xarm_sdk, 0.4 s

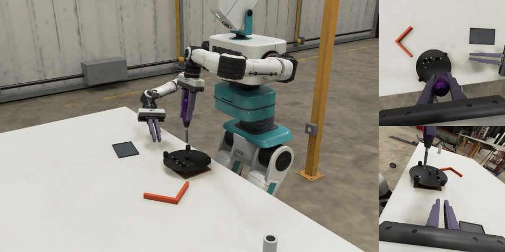R 414 -154 66, 24 83 -51, 97 -18 17, 12. L 350 3 213, 18 0 -98, 5 -100 1, 33. Base. Camera 1081 1237 751, -48 -79 -38, -85 52 -2
right.set_servo_cartesian([414.5, -154.0, 66.4, 161.0, -57.7, 95.9])
right.set_gripper_position(82)
left.set_servo_cartesian([350.2, 2.9, 212.8, 179.5, -10.3, 2.9])
left.set_gripper_position(220)
base.move(0.0, 0.0, 0.0)

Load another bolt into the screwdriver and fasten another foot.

right.set_servo_cartesian([475.4, -189.4, 59.1, 163.4, -32.1, 103.1])
left.set_servo_cartesian([327.2, 88.9, 212.8, 180.0, -10.0, 3.0])
left.set_gripper_position(154)
base.move(-0.1, 0.0, 0.0)
